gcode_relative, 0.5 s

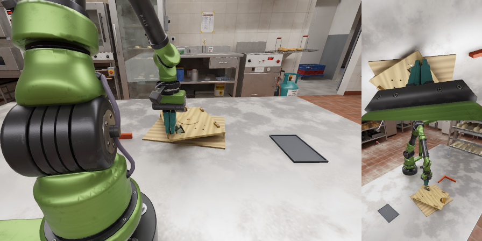R 311 -102 58, 0 -1 -100, 16 99 -1, 6. Camera -174 -122 314, 90 -2 -43, -3 -100 -1

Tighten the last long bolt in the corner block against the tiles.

G91 G1 X1.0 Y3.3 Z0.5 A0.1 B0.1 C-41.4 S6.2
